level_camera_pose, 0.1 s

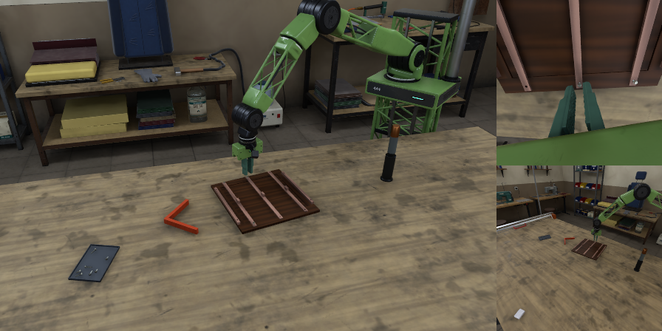R -9 843 1390, 0 100 0, -82 0 -58, 15. Base. Camera 874, 0 50 87, 100 1 0
R498711597500600500418500442015 B500500500

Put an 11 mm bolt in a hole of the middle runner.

R498711597500600500444500417018
